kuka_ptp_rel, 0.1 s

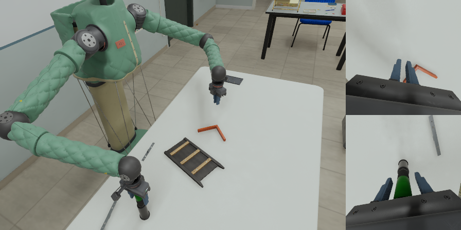R joints 34 79 -45 95 79 -79 -77, 660 -694 150, 0 0 -100, -100 0 0, 60. L joints 59 35 -73 104 64 -93 124, 728 81 128, 0 -1 -100, 86 -51 0, 14. Torso joints 768. Camera 1070 -1028 1011, -40 65 -65, 88 46 -8

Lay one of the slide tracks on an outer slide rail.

R: PTP_REL {A1 0.30, A2 0.13, A3 0.20, A4 0.18, A5 0.17, A6 -0.49, A7 0.03}
